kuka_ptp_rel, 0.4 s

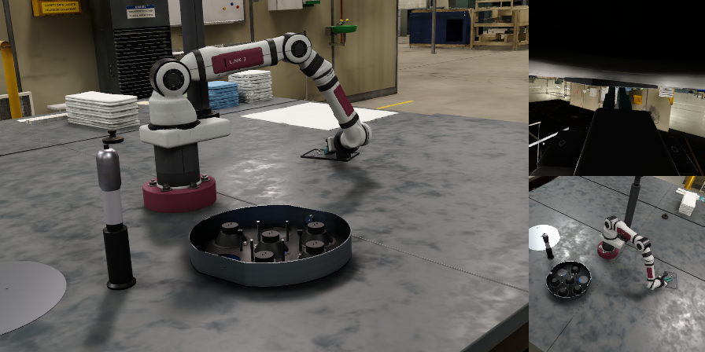R joints -67 75 74 61 80 10, -18 538 17, -81 45 -38, -48 -87 0, 6. Camera 1169 -741 435, -73 63 -27, 66 75 -5

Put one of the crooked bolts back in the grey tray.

GRIP(20.8)
